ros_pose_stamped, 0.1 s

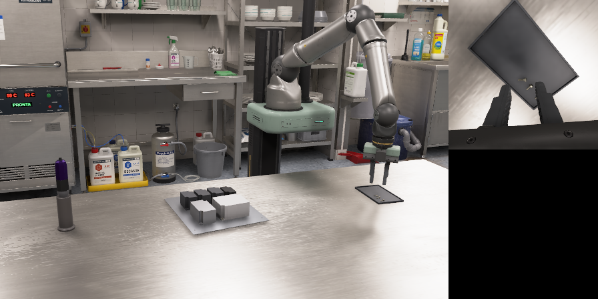R 550 113 62, 0 0 -100, 66 75 0, 30. Base. Camera 1750 -854 595, -90 31 -29, 32 95 2
pose: {position: {x: 0.5498, y: 0.1127, z: 0.0618}, orientation: {x: 0.351, y: 0.936, z: -0.002, w: 0.000}}
gripper: {position: 0.0300}
base: {forward: 0.0000, left: 0.0000, turn_left: 0.000}

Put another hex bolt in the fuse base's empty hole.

pose: {position: {x: 0.5488, y: 0.1133, z: 0.0471}, orientation: {x: 0.350, y: 0.937, z: -0.001, w: 0.001}}
